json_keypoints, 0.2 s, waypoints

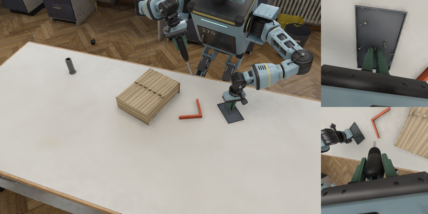R 511 -20 348, 1 42 -91, 44 -81 -37, 36. L 465 293 25, 0 0 -100, 69 -72 0, 8. Base. Camera 1453 501 1107, -54 -38 -75, -56 83 -2
{"right": {"points": [509.5, -70.3, 456.8, 498.5, 3.2, 358.5, 523.3, -42.3, 337.6]}, "left": {"points": [465.5, 293.0, 144.5, 475.1, 282.9, 24.5, 455.8, 303.2, 24.5]}, "base": [0.0, 0.0, 0.000]}

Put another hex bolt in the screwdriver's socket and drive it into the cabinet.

{"right": {"points": [509.0, -70.9, 457.9, 505.9, -11.8, 353.0, 514.8, -28.1, 345.5]}, "left": {"points": [464.8, 292.7, 136.8, 474.9, 282.2, 16.8, 454.9, 303.2, 16.8]}, "base": [0.1, 0.0, 0.000]}
